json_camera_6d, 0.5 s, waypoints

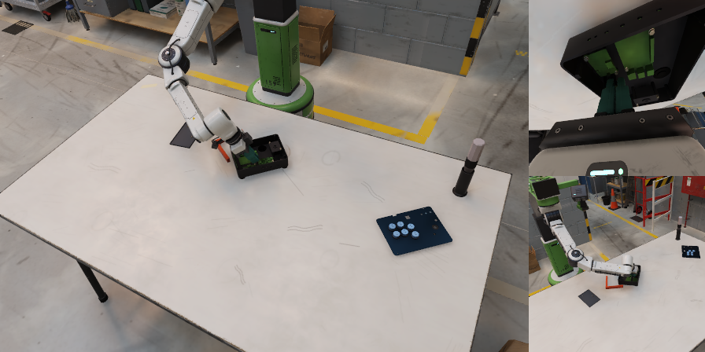R -39 -67 1561, 54 55 64, -8 -72 69, 6. Base. Camera 1897, -9 -68 -73
{"arm": {"position": [-0.039, -0.067, 1.561], "rotation": [-0.841, 0.422, 0.339, -0.084, -0.720, 0.688], "gripper": 0.006}, "base": [0.000, 0.000, 0.000]}

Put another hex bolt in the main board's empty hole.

{"arm": {"position": [-0.038, -0.066, 1.563], "rotation": [-0.841, 0.422, 0.339, -0.084, -0.720, 0.688], "gripper": 0.004}, "base": [0.000, 0.000, 0.000]}
